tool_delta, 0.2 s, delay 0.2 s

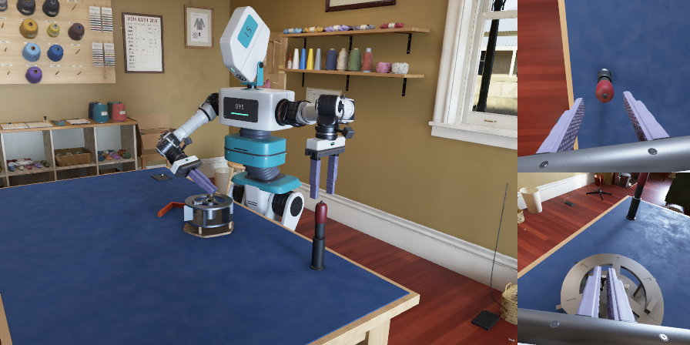R -165 478 1513, 75 54 -39, -46 0 -89, 11. L 201 375 1194, 0 100 0, -73 0 -68, 66. Base. Camera 622, 1 26 97, 100 -3 0

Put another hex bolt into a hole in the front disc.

R491500503500500505489
